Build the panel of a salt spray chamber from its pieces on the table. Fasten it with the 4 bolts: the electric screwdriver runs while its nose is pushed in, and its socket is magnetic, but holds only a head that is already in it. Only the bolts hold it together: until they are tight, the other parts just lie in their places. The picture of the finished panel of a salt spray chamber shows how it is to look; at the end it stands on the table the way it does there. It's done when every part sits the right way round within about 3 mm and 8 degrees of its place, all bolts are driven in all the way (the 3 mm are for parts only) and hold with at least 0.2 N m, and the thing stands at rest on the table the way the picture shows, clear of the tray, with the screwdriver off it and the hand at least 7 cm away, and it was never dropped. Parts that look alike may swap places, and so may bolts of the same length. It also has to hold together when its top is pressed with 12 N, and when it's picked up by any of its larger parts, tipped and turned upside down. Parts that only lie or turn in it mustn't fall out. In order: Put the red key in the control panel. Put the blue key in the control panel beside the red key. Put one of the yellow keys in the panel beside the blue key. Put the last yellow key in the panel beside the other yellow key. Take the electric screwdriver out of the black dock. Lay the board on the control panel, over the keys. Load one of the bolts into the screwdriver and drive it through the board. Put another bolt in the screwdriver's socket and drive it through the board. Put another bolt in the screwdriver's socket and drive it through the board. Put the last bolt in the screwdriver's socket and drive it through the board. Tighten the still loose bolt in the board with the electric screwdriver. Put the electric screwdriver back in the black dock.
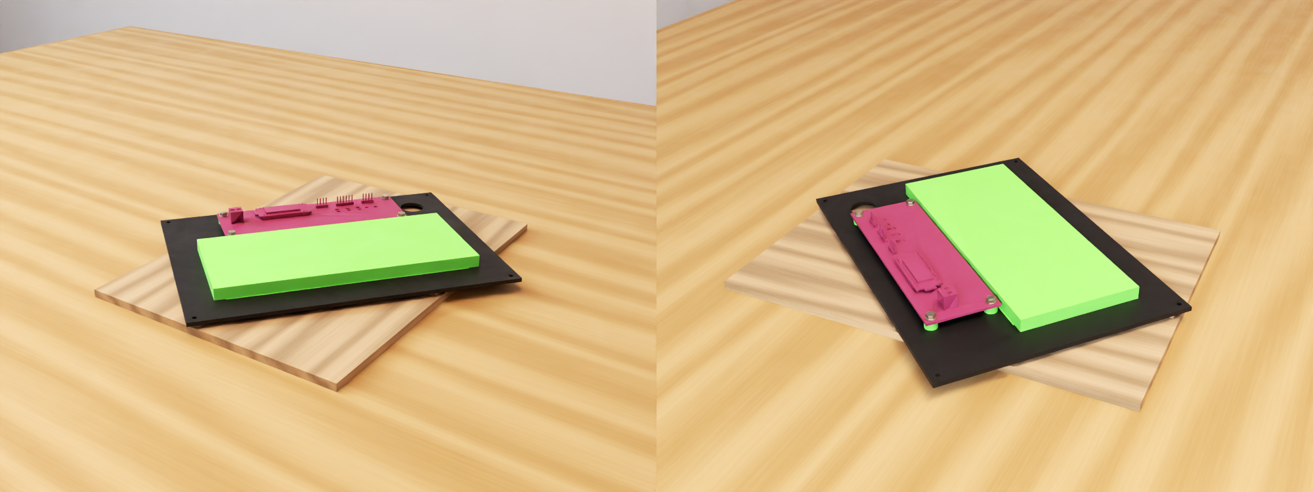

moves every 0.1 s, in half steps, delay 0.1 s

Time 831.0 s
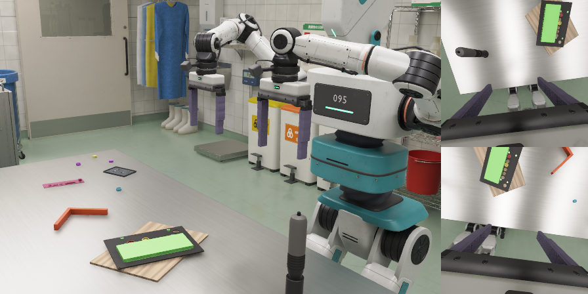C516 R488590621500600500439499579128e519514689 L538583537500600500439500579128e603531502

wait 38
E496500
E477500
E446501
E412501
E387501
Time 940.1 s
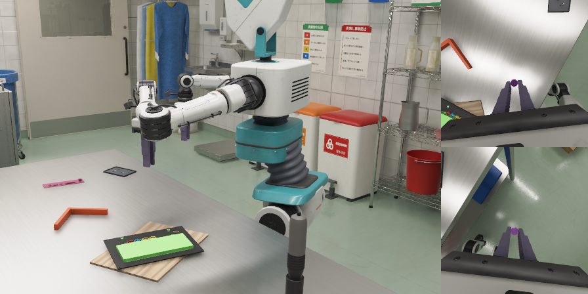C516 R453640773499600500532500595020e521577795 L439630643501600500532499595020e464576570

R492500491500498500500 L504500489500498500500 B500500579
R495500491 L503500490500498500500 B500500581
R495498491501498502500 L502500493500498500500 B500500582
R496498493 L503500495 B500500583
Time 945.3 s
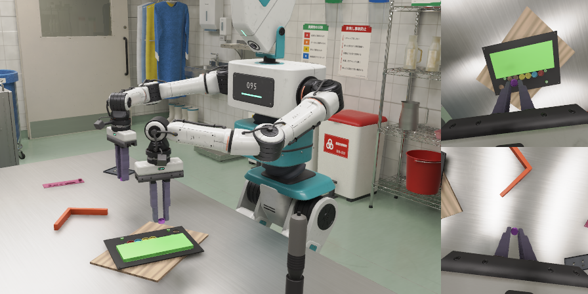C516 R416640641500600500437500578020e430577715 L457648568501600500409501458020e531587566

L501518498
hold
hold
hold
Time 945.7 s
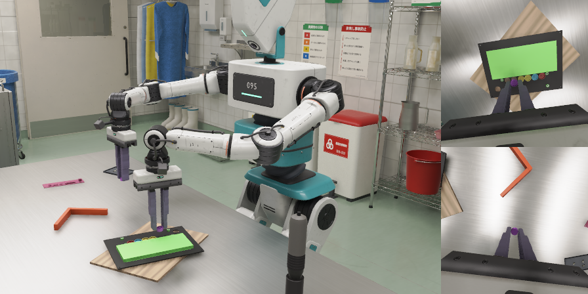C516 R416640641500600500437500578020e430577715 L457651568500600500410500457020e531588566

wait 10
L500502500
L500506503
L500512503
L500518503
L500522500e504504498
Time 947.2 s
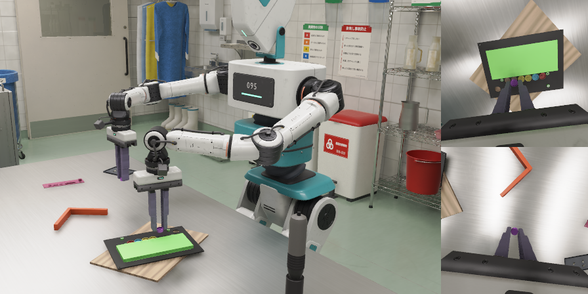C516 R416640641500600500437500578020e430577715 L457653568500600500410500457020e532589567

L500518500
L500512500
L500508500
L500506500
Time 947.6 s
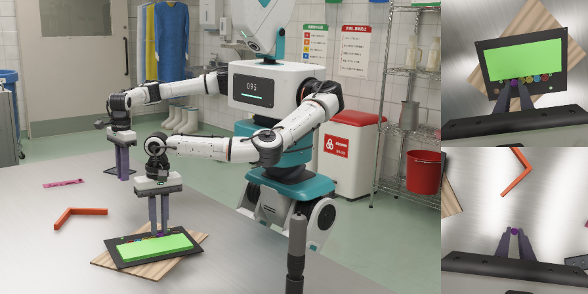C516 R416640641500600500437500578020e430577715 L457656568500600500410500457020e532590567

hold
L502502501500500500515
L502500501500500500506
L500500500
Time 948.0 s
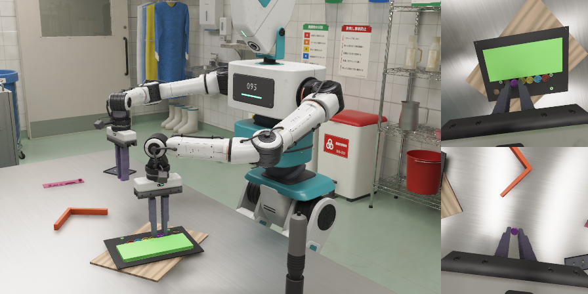C516 R416640641500600500437500578020e430577715 L457657568500600500410500457021e532590567

hold
hold
hold
hold
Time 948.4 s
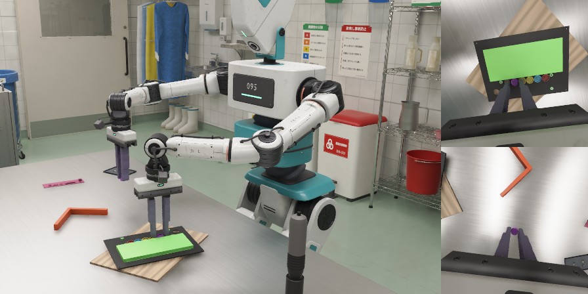C516 R416640641500600500437500578020e430577715 L457657568500600500410500457026e532590567

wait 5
L500496500
L500492500
L501492498
L503494497
hold
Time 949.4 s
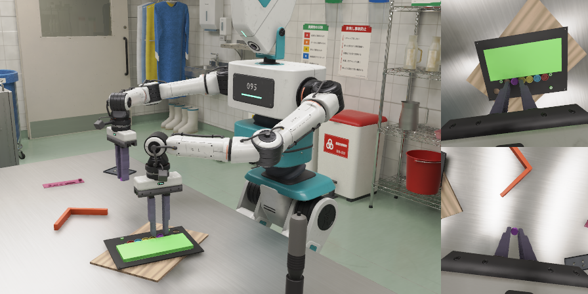C516 R416640641500600500437500578020e430577715 L457656568500600500410500457026e532590566

hold
L498500499500500500482
hold
hold
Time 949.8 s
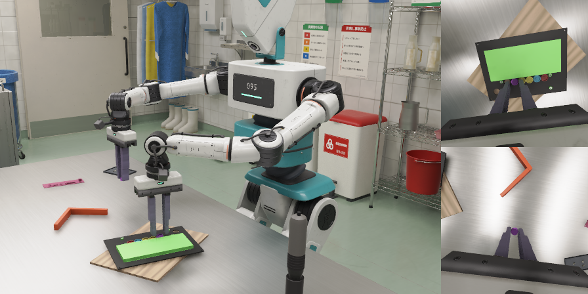C516 R416640641500600500437500578020e430577715 L457655568500600500410500457013e532589566

hold
hold
L502504501
L502508501
L500508500
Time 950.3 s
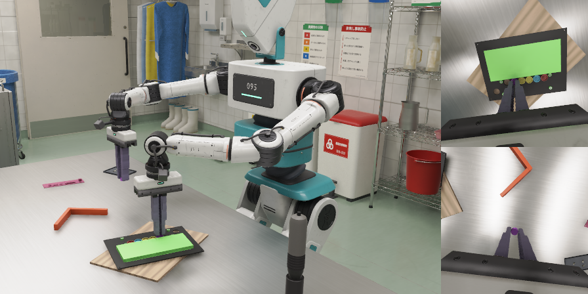C516 R416640641500600500437500578020e430577715 L457656568500600500410500457005e532590567

L500508500
L500510500
L500510500
L500512500
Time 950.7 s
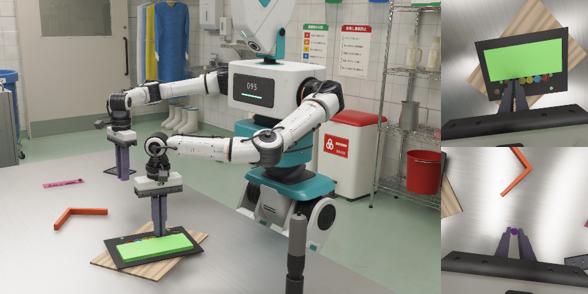C516 R416640641500600500437500578020e430577715 L457656568500600500410500457006e532590567

hold
hold
hold
hold
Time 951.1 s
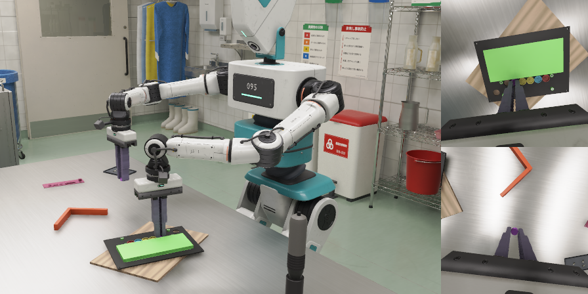C516 R416640641500600500437500578020e430577715 L457657568500600500410500457005e532590567

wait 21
R500500500 L498500499
R507494498 L498492499
R518488494 L499478502500502503524
R535474485492500494500 L499456504505506507500
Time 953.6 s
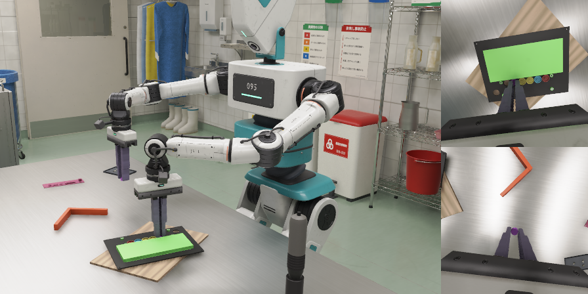C516 R417639641500600500437500578020e430577714 L457656568500600500410500457005e532590566

R549462475483500486500 L499442504512514510500
R555456470471500476500 L500436510522524520500
R562454465461500466500 L503436518529534528500
R566450463456500462500 L511440524529538534500
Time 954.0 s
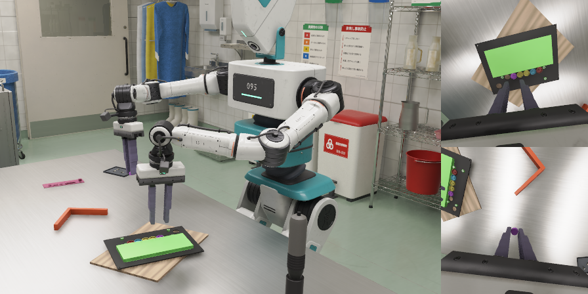C516 R428631635513598483438521576020e431578721 L457643570488599513405493470029e540589559

R566448463455500463500e513514554 L516446528529536537500e572516466
R566446466453500462500 L520450532527534540500
R564446469453500462500 L524450537526534541500
R562446468453500462500 L527450537522534543500
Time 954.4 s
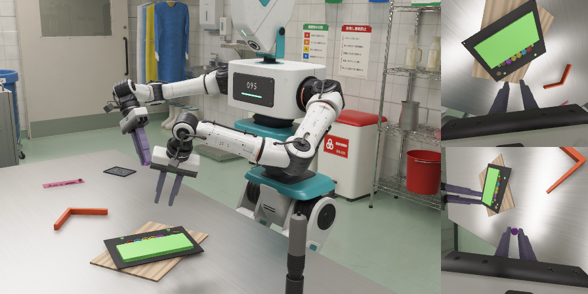C516 R443620627538579452450561562020e434582733 L461631576468587538406468493029e557594553

R561444467455500461500 L528448536522532546500
R562442468455498461500 L528448536521528548500
R561440470455500463500 L528450536519526549500
R561442470455500463500 L529448537517524552500
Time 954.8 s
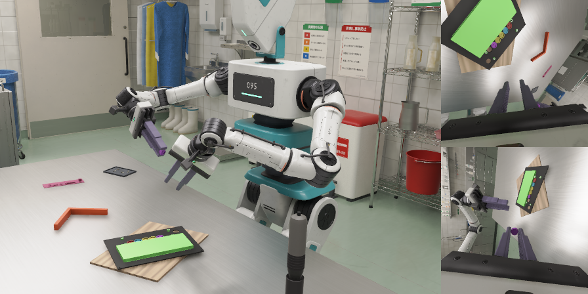C516 R457607620557544431472590535020e439591739 L467619584451564559423436506029e572602553

R556446469455500463500e527558501 L531446535516520554500
R550458464461500468500 L532444534514518553500
R546474460471500476500 L530444532513516554500
R533488465484500487500 L529446531513512557500
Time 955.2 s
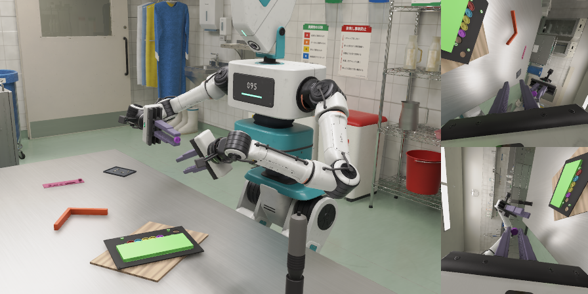C516 R469596612563506423496600505020e445604736 L474607592440535572456410507029e585611558

R521498474 L526450531513510557500
R511500486500500500500 L515456538511506547500
L500466544507502536500
L491480539504502521500
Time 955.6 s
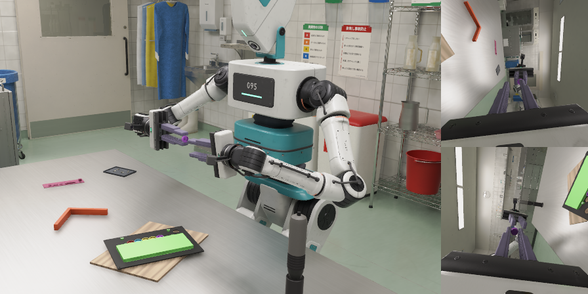C516 R473595608563500422500600501020e445606733 L479597600437504577494400501029e589621568

L487492528
L491498514
L496500505
hold
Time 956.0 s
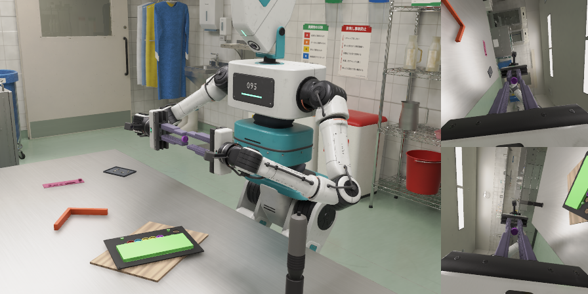C516 R473595608563501422500600501020e445606733 L477595605437500578500400500029e587623569

hold
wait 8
L499500502
L495502503
L491500508
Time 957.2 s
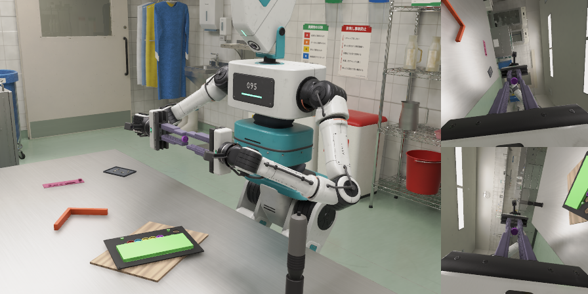C516 R473595608563501422500600501020e445606733 L476595605437500578500400500029e586623570

L490500512
L493500512
L494500511
L495500506
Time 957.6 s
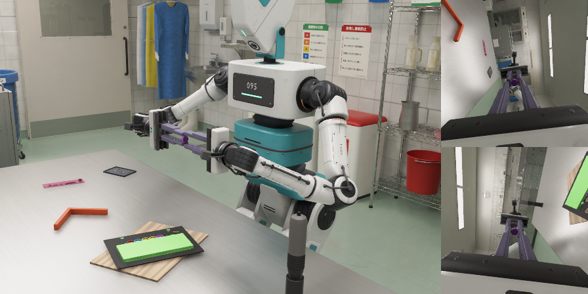C516 R473595608563501422500600501020e445606733 L474595608437500578500400500029e584623570

L497500503
hold
hold
L499500502500500500485
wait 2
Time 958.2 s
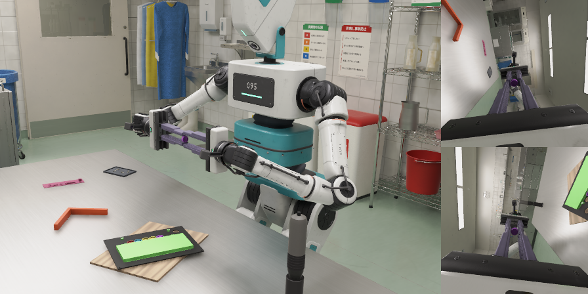C516 R473595608563501422500600501020e445606733 L474595608437500578500400500029e584623570

L500500500
hold
hold
L500500500500500500494
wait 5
R502500501500500500515
R502500501500500500510
hold
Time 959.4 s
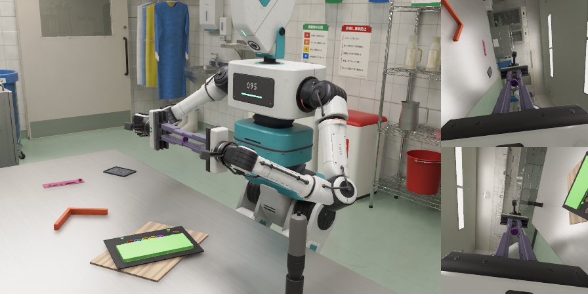C516 R473595608563501422500600501020e445606733 L474595608437500578500400500020e584623570

hold
hold
hold
hold
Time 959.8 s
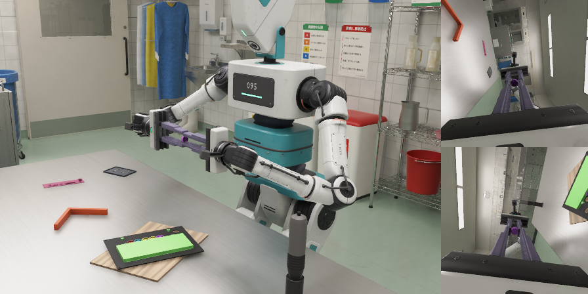C516 R473595608563501422500600501030e445606733 L474595608437500578500400500020e584623570

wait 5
R495500503 L504500495
R488500511 L511500486
R479502526505500504504 L513510474499500494500
R469508542512500510500 L509524464497500482500
